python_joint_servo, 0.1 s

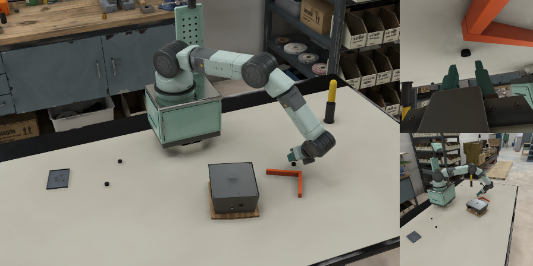R joints -36 78 2 62 23 79 24, 323 334 40, -71 0 -71, 0 -100 0, 32. Camera 1723 -533 1198, -79 28 -54, 35 94 -3
arm.servo_j([-0.630, 1.356, 0.037, 1.084, 0.410, 1.387, 0.427])
arm.gripper.move(0.032)

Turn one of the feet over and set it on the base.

arm.servo_j([-0.630, 1.361, 0.037, 1.080, 0.409, 1.386, 0.427])
arm.gripper.move(0.028)
